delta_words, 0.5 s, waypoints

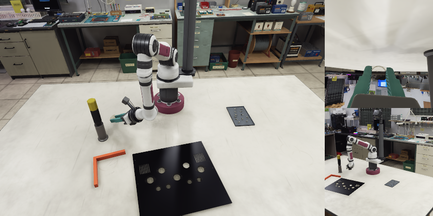R -255 635 728, -77 48 42, -50 -5 -87, 23. Camera 675, -2 62 78, 100 3 0

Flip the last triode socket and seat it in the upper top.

R right 58 up 25 near 54 tipnear 28 cw 13 tipleft 17 close 23
